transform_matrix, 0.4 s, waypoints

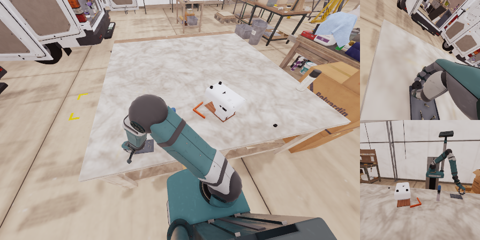R 368 426 36, -1 -1 -100, 61 79 -1, 18, tips 14 29 124, 23 62 125, 6 62 125. Base. Camera 13 161 801, 59 -10 -80, -17 -99 0
matrix: -0.792 0.610 -0.005 0.368 0.610 0.792 -0.005 0.426 0.001 -0.007 -1.000 0.036; gripper: 0.018; thumb: 0.014 0.029 0.124; index: 0.023 0.062 0.125; middle: 0.006 0.062 0.125
base: 0.000 0.000 0.000

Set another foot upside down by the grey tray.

matrix: -0.792 0.611 -0.004 0.368 0.611 0.792 -0.005 0.427 0.000 -0.006 -1.000 0.021; gripper: 0.003; thumb: 0.015 0.035 0.123; index: 0.023 0.060 0.124; middle: 0.006 0.060 0.124
